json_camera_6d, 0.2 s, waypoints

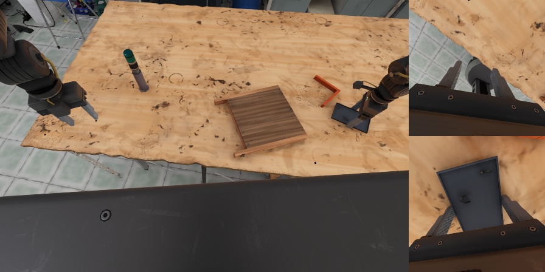R 647 -86 765, 0 44 90, 52 -77 37, 96. L -373 -54 537, 0 44 90, 95 -29 15, 60. Base. Camera 668, 0 -44 -90
{"right": {"position": [0.647, -0.086, 0.765], "rotation": [-0.851, -0.473, 0.228, 0.525, -0.766, 0.371], "gripper": 0.096}, "left": {"position": [-0.373, -0.054, 0.537], "rotation": [-0.326, -0.850, 0.414, 0.946, -0.291, 0.146], "gripper": 0.060}, "base": [0.000, 0.000, 0.000]}

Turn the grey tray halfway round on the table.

{"right": {"position": [0.647, -0.086, 0.765], "rotation": [-0.847, -0.477, 0.233, 0.531, -0.762, 0.370], "gripper": 0.080}, "left": {"position": [-0.374, -0.054, 0.537], "rotation": [-0.326, -0.850, 0.414, 0.946, -0.291, 0.145], "gripper": 0.060}, "base": [0.000, 0.000, 0.000]}
